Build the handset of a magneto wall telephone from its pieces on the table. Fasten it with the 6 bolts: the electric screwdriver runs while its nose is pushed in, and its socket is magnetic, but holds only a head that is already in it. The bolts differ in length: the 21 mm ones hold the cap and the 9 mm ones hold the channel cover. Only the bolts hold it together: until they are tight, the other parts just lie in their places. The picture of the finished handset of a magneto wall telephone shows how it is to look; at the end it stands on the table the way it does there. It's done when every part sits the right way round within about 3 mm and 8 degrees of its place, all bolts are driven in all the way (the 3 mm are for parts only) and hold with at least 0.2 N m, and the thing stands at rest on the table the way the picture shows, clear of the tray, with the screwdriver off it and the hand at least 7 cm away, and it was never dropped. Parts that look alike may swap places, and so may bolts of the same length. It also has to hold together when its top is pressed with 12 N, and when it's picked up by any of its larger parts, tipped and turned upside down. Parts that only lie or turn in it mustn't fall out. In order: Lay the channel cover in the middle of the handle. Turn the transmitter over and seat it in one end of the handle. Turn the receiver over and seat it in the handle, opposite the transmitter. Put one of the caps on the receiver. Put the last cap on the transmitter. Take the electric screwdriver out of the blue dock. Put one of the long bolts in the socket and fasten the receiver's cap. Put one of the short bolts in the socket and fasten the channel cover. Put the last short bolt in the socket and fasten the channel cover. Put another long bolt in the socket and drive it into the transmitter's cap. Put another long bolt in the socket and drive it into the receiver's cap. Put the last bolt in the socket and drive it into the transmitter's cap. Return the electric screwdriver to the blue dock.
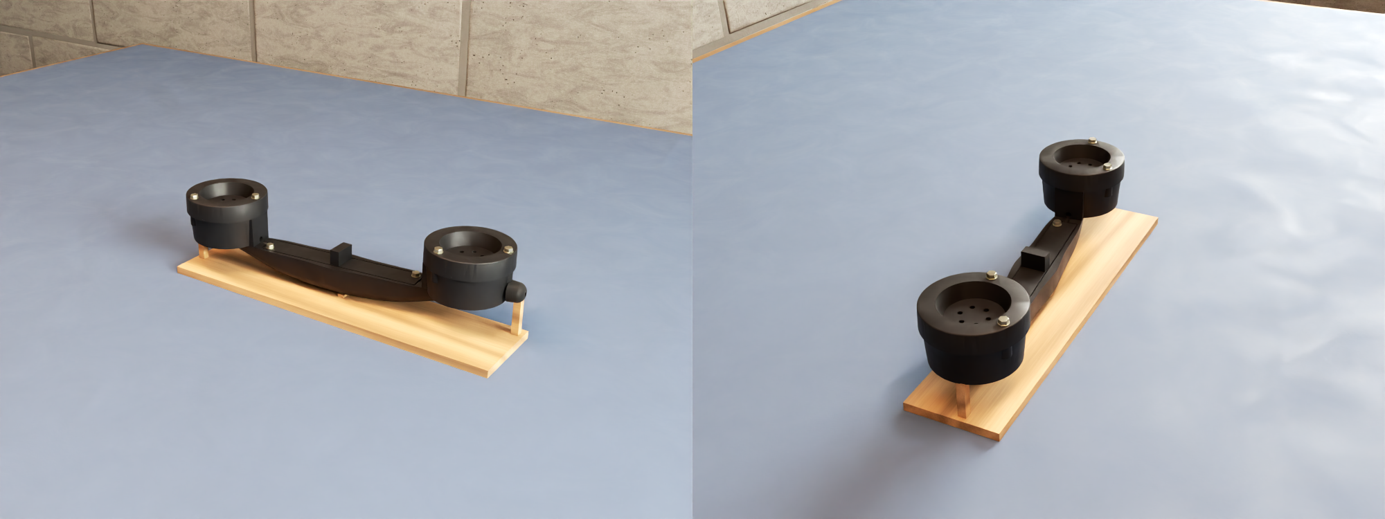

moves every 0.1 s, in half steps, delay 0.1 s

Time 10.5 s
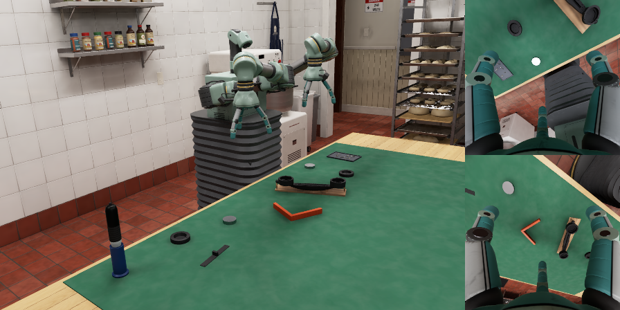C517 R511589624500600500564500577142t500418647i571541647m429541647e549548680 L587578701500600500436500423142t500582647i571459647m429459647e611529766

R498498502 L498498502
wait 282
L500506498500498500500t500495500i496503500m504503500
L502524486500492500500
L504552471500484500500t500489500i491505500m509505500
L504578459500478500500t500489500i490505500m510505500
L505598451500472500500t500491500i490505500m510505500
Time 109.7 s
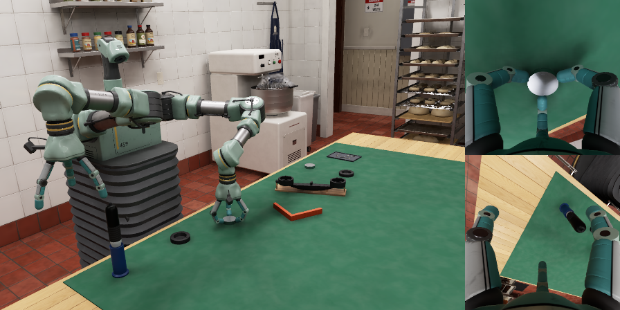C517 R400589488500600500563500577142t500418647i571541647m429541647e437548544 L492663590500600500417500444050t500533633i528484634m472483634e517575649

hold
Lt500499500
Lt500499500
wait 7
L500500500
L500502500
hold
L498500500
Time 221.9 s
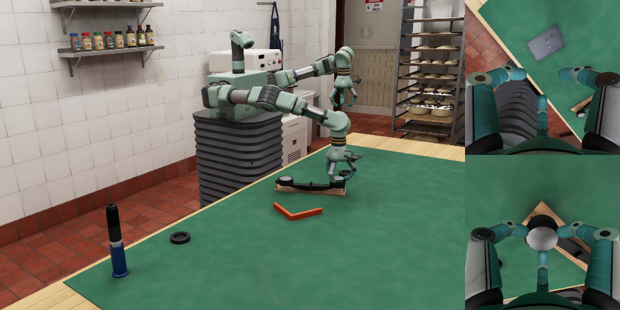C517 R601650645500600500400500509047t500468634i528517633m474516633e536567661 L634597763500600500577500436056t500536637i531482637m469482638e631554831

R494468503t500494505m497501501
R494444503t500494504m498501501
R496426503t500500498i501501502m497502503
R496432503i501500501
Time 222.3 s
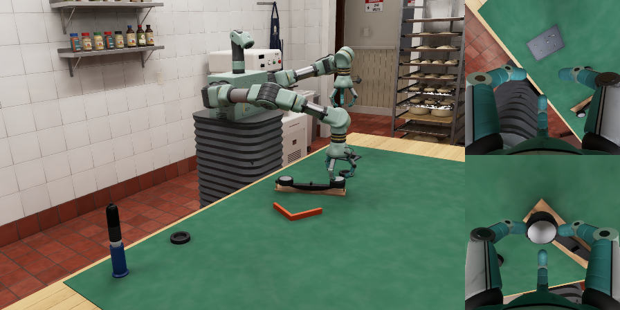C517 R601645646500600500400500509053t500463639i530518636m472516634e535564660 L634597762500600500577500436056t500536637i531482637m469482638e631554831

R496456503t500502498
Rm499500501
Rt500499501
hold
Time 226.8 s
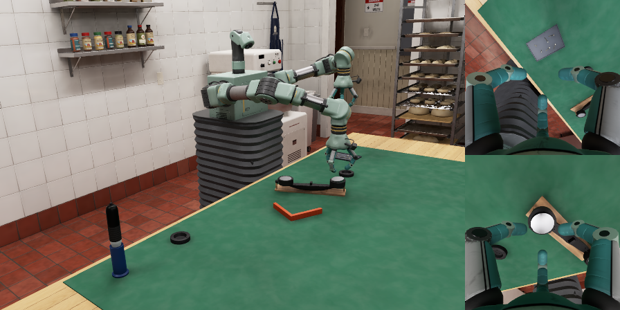C517 R601638646500600500400500509053t500465638i530518636m470517636e534558661 L634597762500600500577500436056t500536637i531482637m469482638e631554831

Rt500531506i490494479m510494479
hold
Rt500511500
Ri499499495m501500495
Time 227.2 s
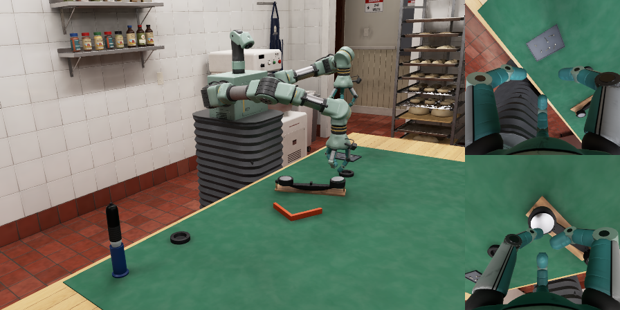C517 R601638646500600500400500509013t500496647i518510613m482510613e534558661 L634597762500600500577500436056t500536637i531482637m469482638e631554831

Rm501500496
hold
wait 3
R496498501500514500500
R498498500500540500500
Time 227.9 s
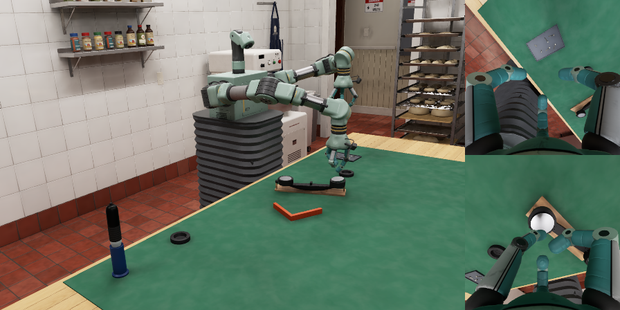C517 R601638646500600500400500509010t500499647i517509609m484510608e534558661 L634597762500600500577500436056t500536637i531482637m469482638e631554831

R500500500500566500500
R500500500500580500500
R500502500500584500500
R500500500500586500500
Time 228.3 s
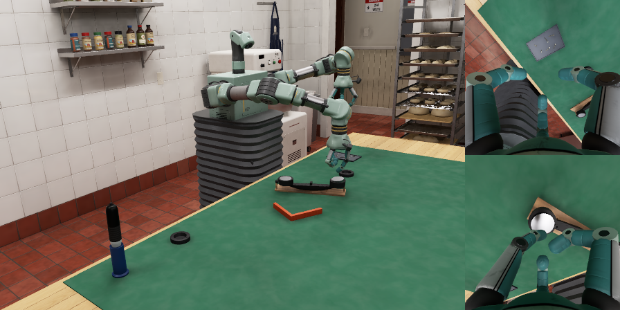C517 R601638646500600500407500538010t500499647i517509609m484510608e535559661 L634597762500600500577500436056t500536637i531482637m469482638e631554831

R500500500500586498500
R500498500500586498500
R498500500500584500500e506518501
R500500500500584500500
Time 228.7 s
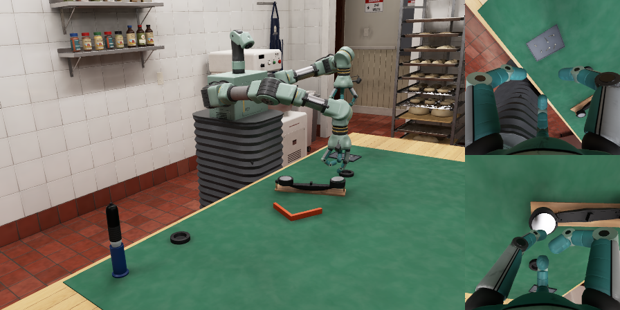C517 R602639646500600500437500577010t500499647i517509609m484510608e536559662 L634597762500600500577500436056t500536637i531482637m469482638e631554831

R500500500500586500500
R500500500500586500500
R498500500500586500500
R498500500500584500500
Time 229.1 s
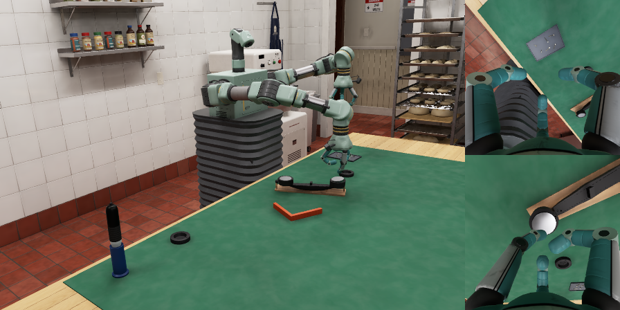C517 R603639645500600500481500598010t500499647i517509609m484510608e536561662 L634597762500600500577500436056t500536637i531482637m469482638e631553831

R498500498500584500500
R500500500500584500500
R500500500500586498500
R500502500500586498500
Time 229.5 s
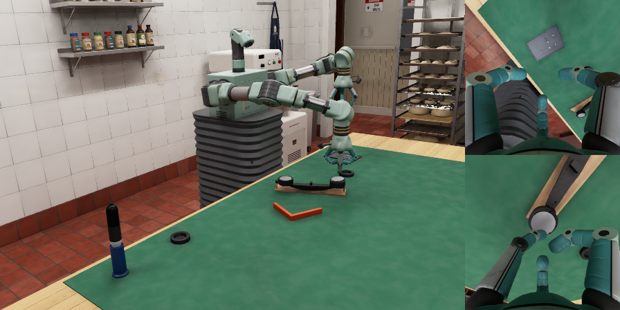C517 R603640645500600500530500596010t500499647i517509609m484510608e537562662 L634597762500600500577500436056t500536637i531482637m469482638e631553831

R500502500500586500500
R500502500500584500500
R500502500500584500500
R500502500500584500500
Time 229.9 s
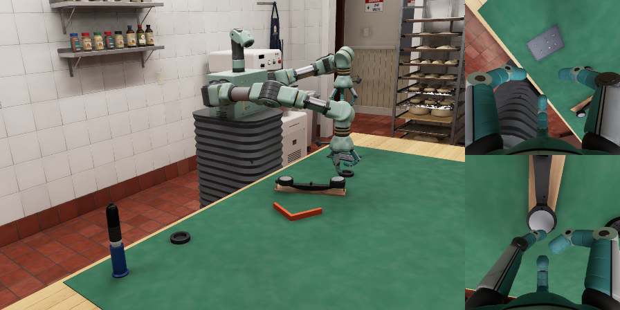C517 R604640645500600500572500570010t500499647i517509609m484510608e538563663 L634597762500600500577500436056t500536637i531482637m469482638e631553831

R500502500500586500500
R500502500500586500500
R498506500500574500500
R498510500500552500500
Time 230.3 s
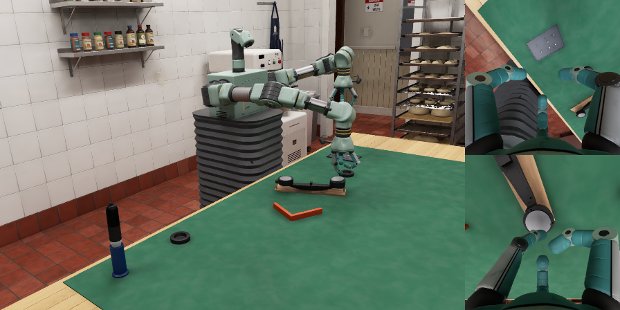C517 R605641645500600500596500527010t500499647i517509609m484510608e539564664 L634597762500600500577500436056t500536637i531482637m469482638e631553831

R496512501500530500500
R496512501500518500500
R496510501500512498500
R496508501
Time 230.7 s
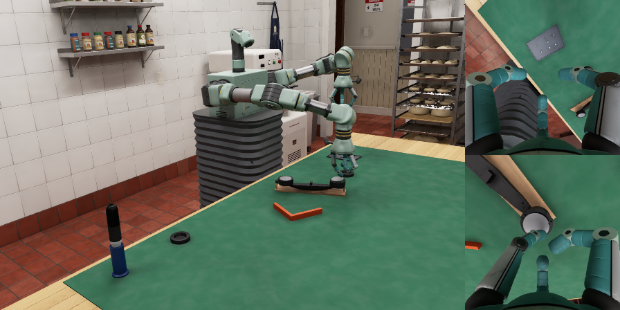C517 R605643645499600500600501503010t500499647i517509609m484510608e539565664 L634597762500600500577500436056t500536637i531482637m469482638e631553831

R496506501
R496504503
R498502502
R501502504
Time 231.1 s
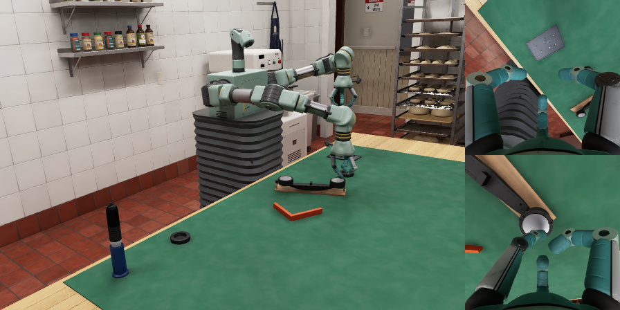C517 R605645645500600500600500500010t500500647i517509609m484510608e539566664 L634597762500600500577500436056t500536637i531482637m469482638e631553831

R503500504
R503500504
R502498502
hold
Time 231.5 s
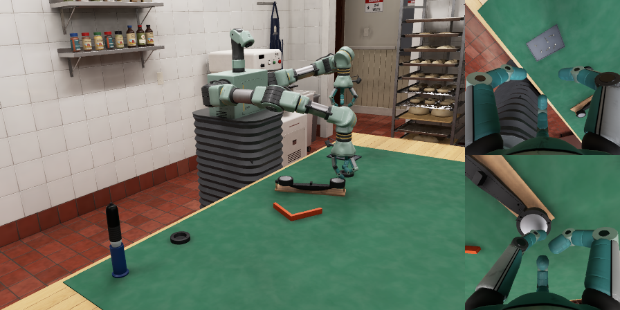C517 R606645645500600500600500500010t500500647i517509609m484510608e540567665 L634597762500600500577500436056t500536637i531482637m469482638e631553831

R500498500
hold
R498500502
hold
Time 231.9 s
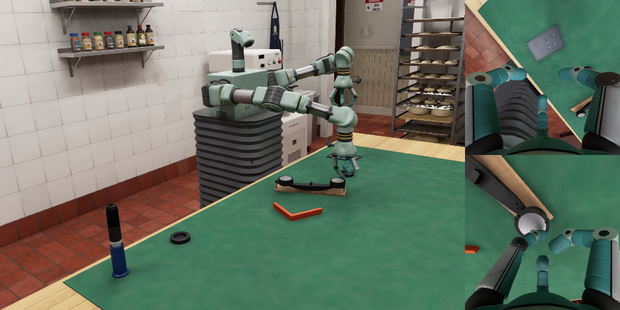C517 R607646645500600500600500500010t500500647i517509609m484510608e541568666 L634597762500600500577500436056t500536637i531482637m469482638e631553831

R496502503
R496502501
R494504501
hold
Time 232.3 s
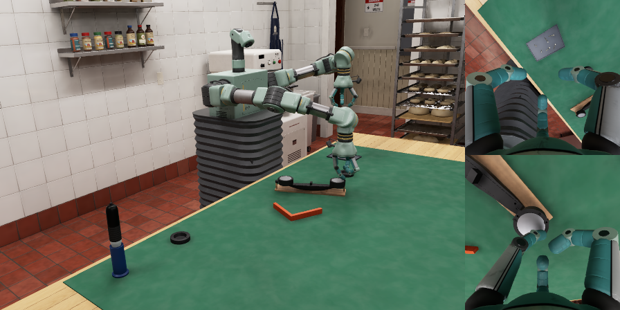C517 R607646645500600500600500500010t500500647i517509609m484510608e542569666 L634597762500600500577500436056t500536637i531482637m469482638e631553831

hold
R494500501
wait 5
Rt500499500
hold
R494494501
R490474499
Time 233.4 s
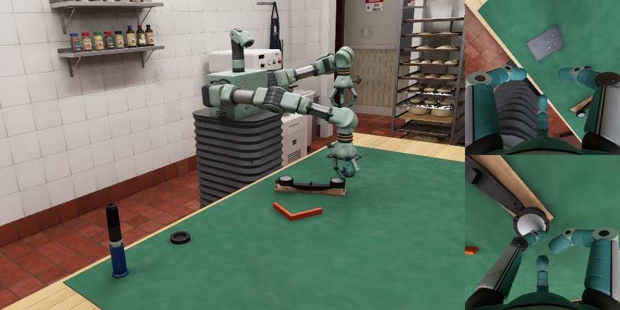C517 R607647645500600500600500500009t500500646i517509609m484510608e542569666 L634597762500600500577500436056t500536637i531482637m469482638e631553831

R482452501
R470432500
R460430502500500500500
R466450501
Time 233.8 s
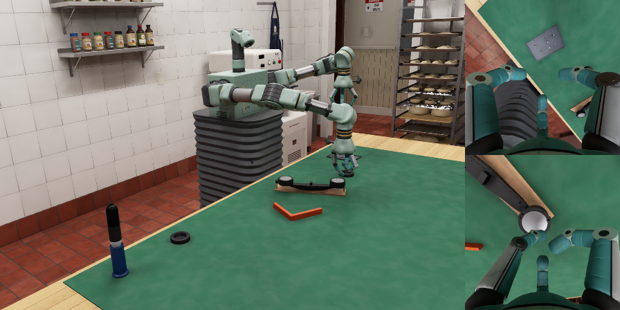C517 R605641645500600500600500500009t500500646i517509609m484510608e539564664 L634597762500600500577500436056t500536637i531482637m469482638e631553831

R478474501
hold
hold
hold
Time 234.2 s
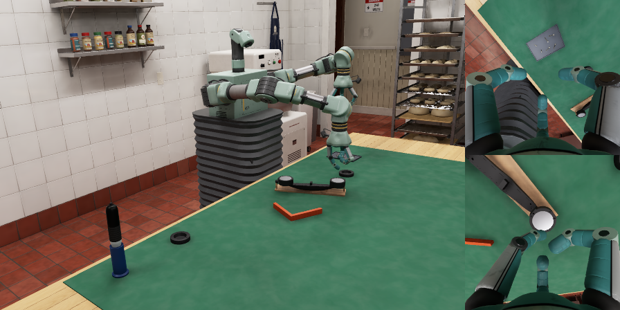C517 R601635645500600500600500500009t500500646i517509609m484510608e534558660 L634597762500600500577500436056t500536637i531482637m469482638e631553831

hold
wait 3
Rt500497501i500501502m499500503
Rt500479507i507504519m493504519
Rt500451508i526515536m473515536
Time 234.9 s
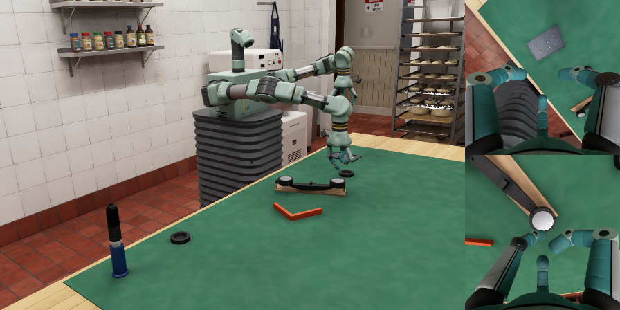C517 R601635645500600500600500500010t500499647i517509609m483510609e534558661 L634597762500600500577500436056t500536637i531482637m469482638e631553831

Rt500432501i547527534m454527534
Rt500440494i544525520m456525520
Rt500464492
Rt500484494
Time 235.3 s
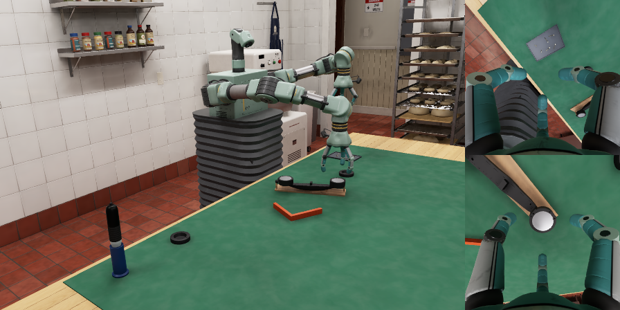C517 R601635645500600500600500500116t500434652i557533648m443533648e534558661 L634597762500600500577500436056t500536637i531482637m469482638e631553831

Rt500495498i506504499m494504499
hold
hold
hold
hold
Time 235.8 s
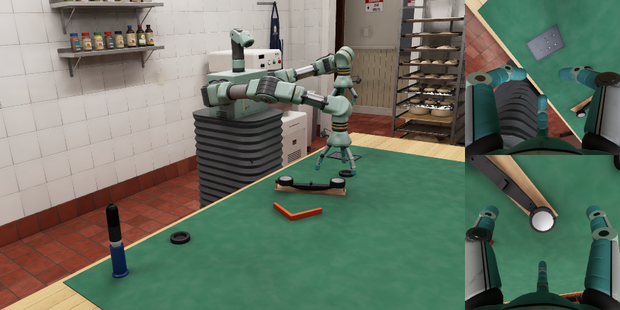C517 R601635645500600500600500500142t500418647i571541647m429541647e534558661 L634597762500600500577500436056t500536637i531482637m469482638e631553831

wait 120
Lt500503502i502498502m497498501
Lt500514508i512493508m488493507
Lt500526511i526485511m473485511
Lt500536508i534480508m466480508
Lt500531503i524486503m476486503
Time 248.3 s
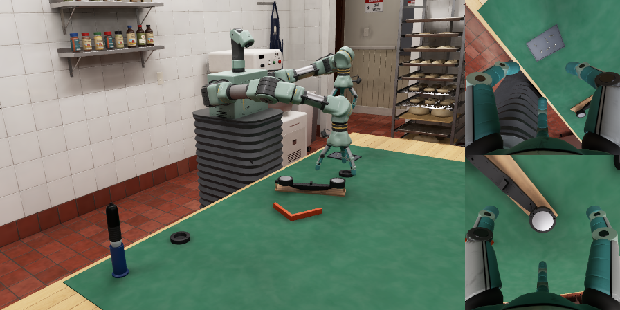C517 R601635645500600500600500500142t500418647i571541647m429541647e534558661 L634597762500600500577500436097t500556647i549472647m451472647e631553831

Li516491498m484491498
Lt500508498
Lt500503499
hold
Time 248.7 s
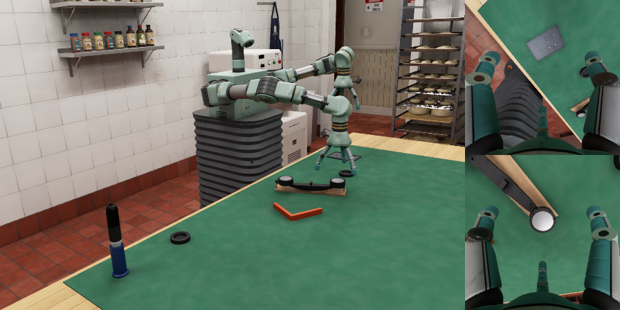C517 R601635645500600500600500500142t500418647i571541647m429541647e534558661 L634597762500600500577500436142t500581647i570460647m430460647e631553831

hold
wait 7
R496496501t500502500i499499500m501499500 Lt500498500i498501500m502501500
R494482501500490500500t500504501i495497502m505497502 Lt500497501i496502502m504502502
R488464502500476500500t500508503i489493504m511493504 Lt500492503i489506504m510505504
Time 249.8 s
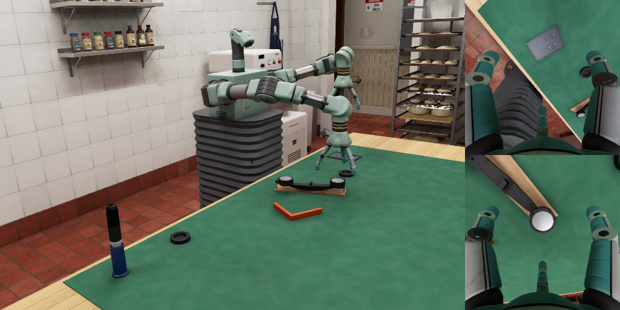C517 R601635645500600500600500500142t500419647i570541647m430541647e534558661 L634597762500600500577500436142t500581647i570460647m430460647e631553831

R466446503500458500500t500513504i482490505m518489505 Lt500487503i483510505m517509505
R438440503500442500500t500498499i503502498m497502498e444440474 Lt500487503i482510504m517510504
R404438506500430500500 L494506485500502500500t500493501i490506502m511506502
R378436508500422500500 L493518465t500495500i493504500m507504500
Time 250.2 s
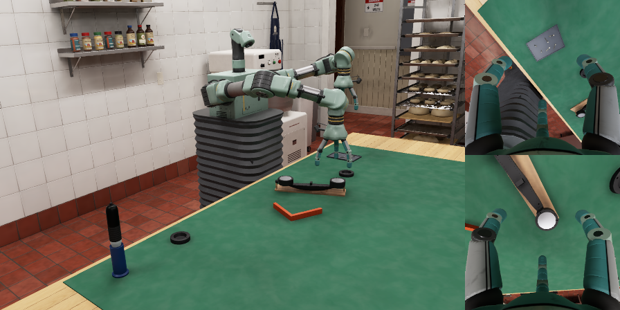C517 R596627645500600500597500525128t500426649i561536650m439535650e530551658 L634597762500600500577500436111t500568650i553469651m446469652e631553831

R366434509500418500500m495503498 L489536439500506500500
R364432508500414500500 L489548421500506500500t500495499i495503499m505503499
R366432509502414500500 L485560411500508500500t500507496i514492495m487493495
R366428509502414502500e368466470 L485566407500508500500t500506496i514492495m485492495
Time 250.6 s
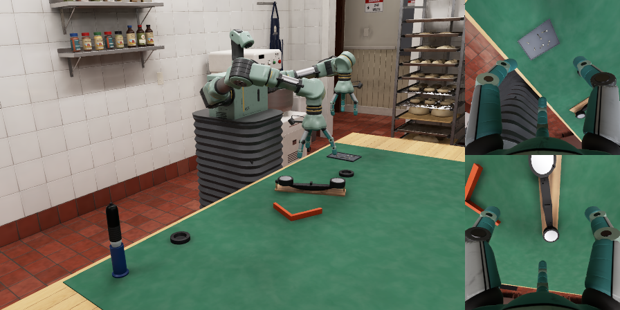C517 R574617647501600499575500567142t500420647i569540647m431540647e509539650 L632603752499600500575500434099t500563650i547473651m452472651e633556824

R370430511500416502500 L480568404500510498500t500505497i511494496m490494496
R374434510500418502500 L479566400500510498500t500498499m496498498
R386438508500424502500e390488494 L479568396498510498500i498501499m502501499
R396442507500434502500 L481570394498510500500t500496500i499500500m501500500
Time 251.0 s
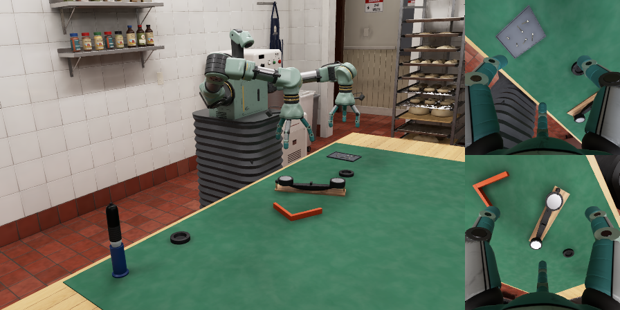C517 R553605648501600500535500594142t500420647i569540647m431540647e486532646 L630615736500600501571501430121t500568646i560466647m440466647e635561808

R414448504500444502500e419502498 L481574394498510500500t500497500i496502500m504502500
R432456504500456502500 L481572396500510500500t500497501i496502501m503502501
R454470505500470502500 L483570399498508498500t500493501i491505501m508505501
R476482503 L486566403498508498500t500489500i487508501m513507501
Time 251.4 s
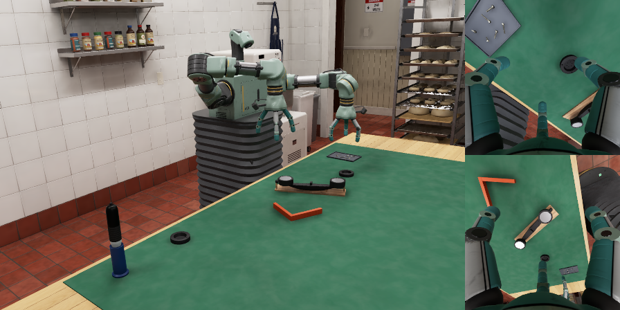C517 R539597649501600500503500600142t500420647i570540647m431540647e469532646 L626627718499600501567501426113t500564647i556468647m444467647e633569790

R490492503 L489560411498508498500t500489500i487508501m514508501
L490556419498508500500t500489500i487508500m514508500
L492548428498508498500t500490500i489506499m511506499
L489542441t500506500i508495499m493496499
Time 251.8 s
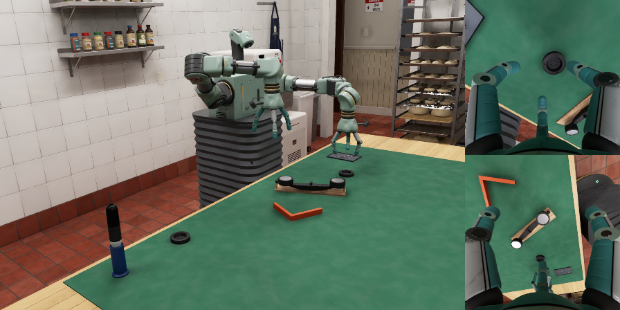C517 R537596649500600500499500600142t500420647i570540647m431540647e466531647 L625638702499600500563501423081t500550647i541477648m459476648e627575774

L492528461498504498500m489494499
hold
L499504496
L498498502500500500500
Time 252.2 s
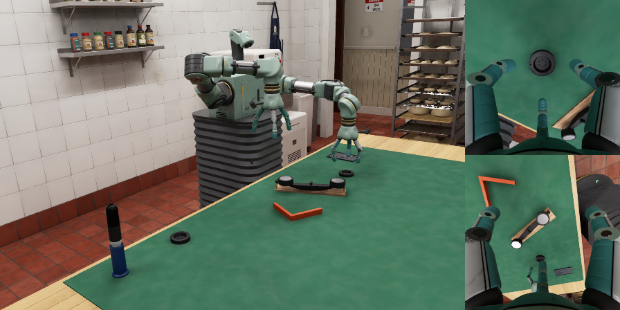C517 R537596649500600500499500600142t500420647i570540647m431540647e467531647 L623643695500600500562500421098t500557647i549471647m451472647e623579766

hold
hold
hold
hold
hold
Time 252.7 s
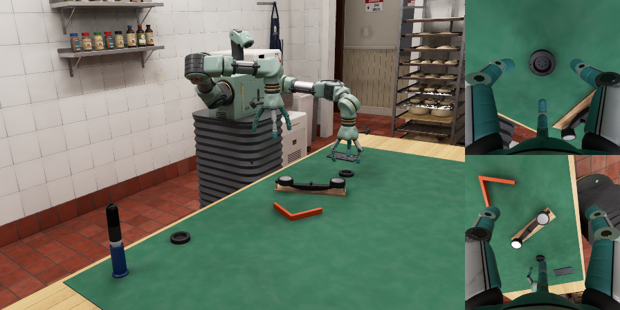C517 R537596649500600500499500600142t500420647i570540647m431540647e467531647 L623643695500600500562500421100t500558647i550471647m450471647e623579766

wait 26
Lt500499500i499501500m501501500
L500504502500518500500t500496500i497502500m504502500
L498512502500544500500t500492500i491505500m509505500
L499518504500566500500t500487499i485509499m515509499
L497520505498576500500t500483498i480512497m520512497
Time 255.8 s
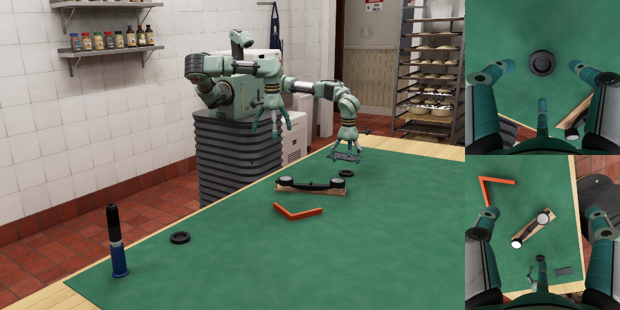C517 R537596649500600500499500600142t500420647i570540647m431540647e467531647 L623644695500600500555500416093t500554647i547473647m454473647e623579766

L499520504498578500500t500501500i501499500m498499500
L497520505498578500500t500502501i504498501m496497501
L498522502500578500500t500510500i512493501m488493501
L498526502500578500500t500501500i502499500m498498500
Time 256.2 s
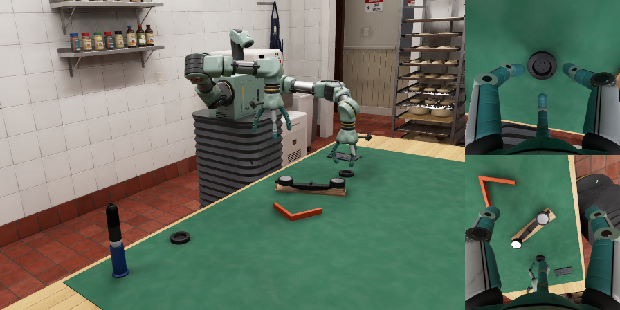C517 R537596649500600500499500600142t500420647i570540647m431540647e467531647 L623648696500600500513500401075t500547647i539478647m462478646e623579766

L500536500500574500500t500503500i503498500m496498500
L501546504500564500500
L501550504500544500500
L499546504498524500500e491538495
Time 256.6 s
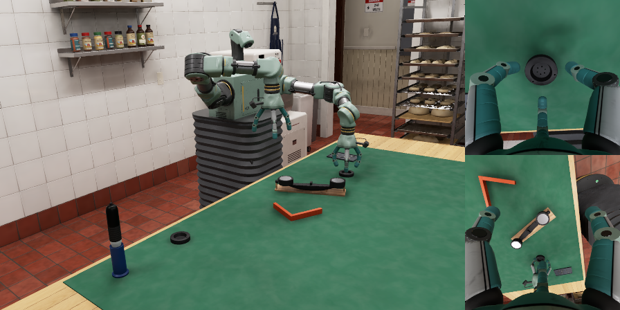C517 R537596649500600500499500600142t500420647i570540647m431540647e467531647 L623654695499600500470500404084t500550647i543475647m457475647e622581765

L499532504
Lt500498500i499501500m502501500
Lt500495500i496502500m504502500
hold
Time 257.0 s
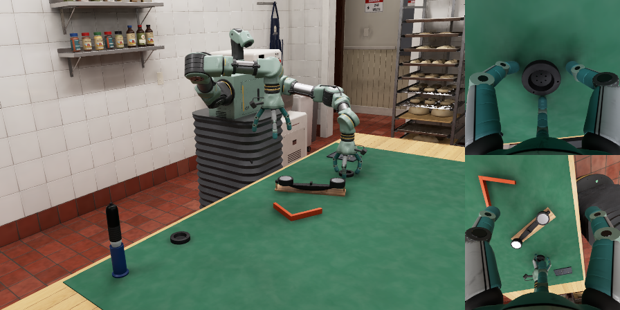C517 R537596649500600500499500600142t500420647i570540647m431540647e467531646 L623660695499600499460499408085t500550647i543475647m456475647e621585765

Lt500495500i496502500m504502500
Lt500495500i496502500m504502500
Lt500495500m504503500
Lt500495500i496502500m504503500
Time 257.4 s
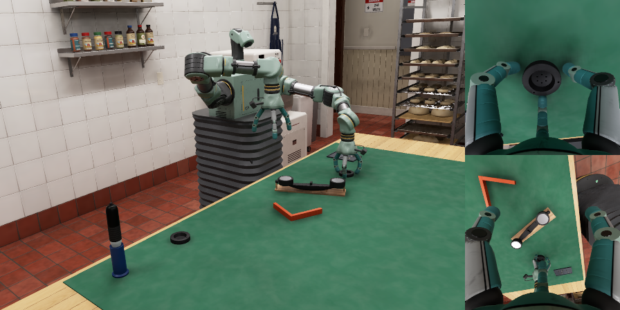C517 R537596649500600500499500600142t500420647i570540647m431540647e467531646 L623660696500600499461499408076t500544647i542476647m461477647e621585765

Lt500495500i496502500m504503500
Lt500494500i496502500m504502500
Lt500494500i496503500m505502500
L498498502500500500500t500499500i496503500m505502500
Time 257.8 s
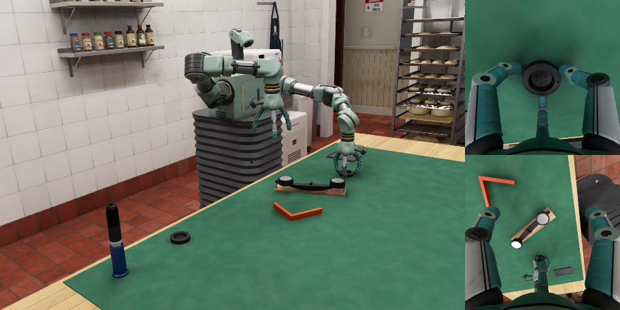C517 R537596649500600500499500600142t500420647i570540647m431540647e467531646 L623660696500600499461499408067t500538647i540477647m465480647e621585765

Li496503500m501500500
Li495502500
Lt500496499i497501499m503502499
Lt500489497i489506498m512507497
Lt500483495i481511495m520512494
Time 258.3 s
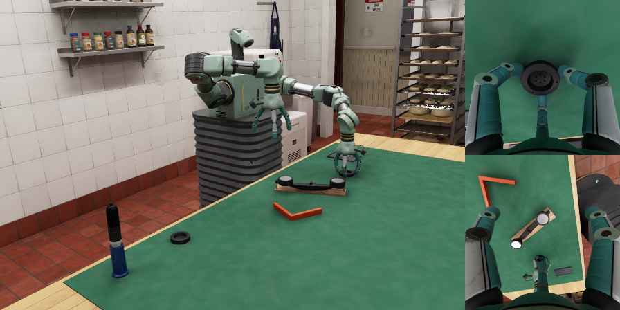C517 R537596649500600500499500600142t500420647i570540647m431540647e467531646 L623660696500600500461500408063t500536647i537479647m466480647e621585765

Lt500482494i478513493m523513492
Li478513493
Lm521513492
hold
Lt500484495
hold
Lm521512492
hold
Li478512493
hold
L501494504
L501474504
L501448504
